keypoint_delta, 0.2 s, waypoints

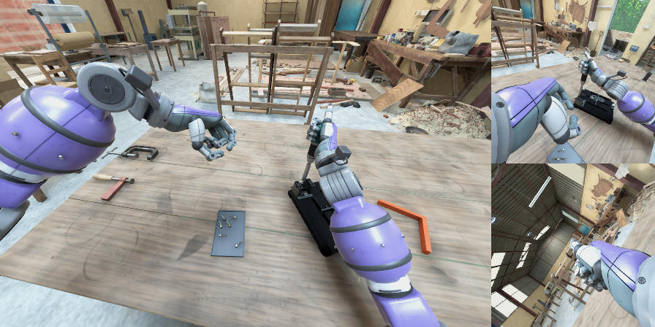R 167 227 446, -63 -14 76, 77 -11 63, 0, tips 55 100 78, 22 35 61, 5 32 59, -11 29 56. L -41 227 278, 52 76 -39, -56 -4 -83, 5, tips 18 -32 106, 18 -61 108, 6 -43 74, -10 -40 66. Base. Head 10 42. Camera 515, 0 67 74, 100 0 0

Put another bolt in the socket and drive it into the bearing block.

R499509500500502500500502500t500500500i500502498m500504497r500502497 L500500500497500496502500503t500499500i500500500m500500499r500500500 B500500500
